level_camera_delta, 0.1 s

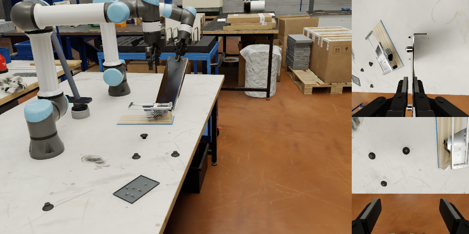R -110 351 1455, 0 100 0, 24 0 97, 85. L -6 427 1947, -30 86 -41, 51 50 69, 7. Camera 703, -2 38 92, 100 4 0

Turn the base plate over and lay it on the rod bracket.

R500500500500500500500 L479488473510500492502
